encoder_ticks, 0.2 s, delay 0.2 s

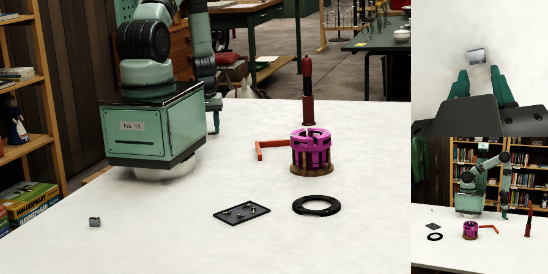R joints -91 53 -4 129 -36 -9 17, 10 332 25, -3 10 -99, 95 30 0, 36. Camera 847 -1475 603, -41 86 -29, 91 40 -8
1011,2648,2000,3517,1637,1945,2244,36

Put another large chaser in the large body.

1018,2670,2009,3487,1636,1954,2243,36
